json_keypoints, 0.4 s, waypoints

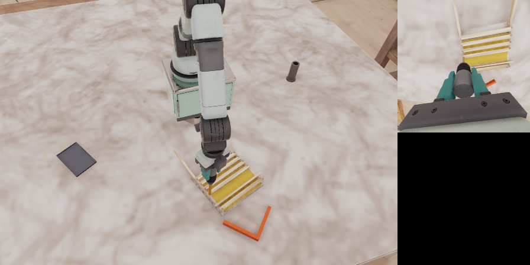R 448 -95 195, -1 0 -100, -36 93 0, 36. Camera 901 -280 1010, -59 19 -78, 30 95 0
{"arm": {"points": [448.6, -94.1, 314.6, 457.7, -120.8, 194.6, 437.6, -68.6, 194.5]}}

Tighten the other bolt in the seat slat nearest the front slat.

{"arm": {"points": [449.0, -94.1, 316.3, 451.3, -103.8, 196.3, 444.0, -85.0, 196.3]}}
